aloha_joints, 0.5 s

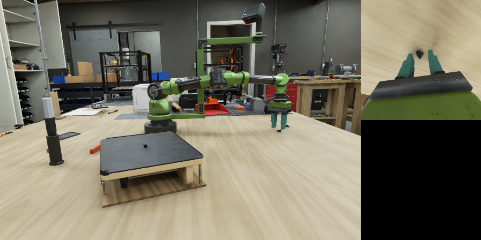R joints -64 78 69 45 -99 102 -54, 53 590 30, 0 0 -100, -79 -61 0, 38. Camera 1141 149 301, -98 -4 -20, -3 100 -3
[-1.115, 1.368, 1.210, 0.786, -1.724, 1.772, -0.936, 0.40]

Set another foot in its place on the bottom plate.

[-1.109, 1.373, 1.207, 0.792, -1.719, 1.757, -0.928, 0.36]
